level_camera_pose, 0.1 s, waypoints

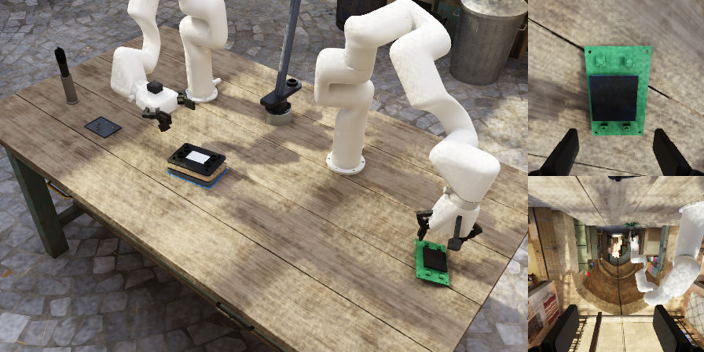R -249 889 1323, 78 0 -63, 63 1 78, 87. L 462 1051 964, -17 98 3, -97 -17 18, 87. Camera 1878, 0 65 76, 100 0 0
R438722581578500437563501578087 L615763491483598503403483518087

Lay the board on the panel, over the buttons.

R438722581578501437563501578087 L614768492482598503403482519087
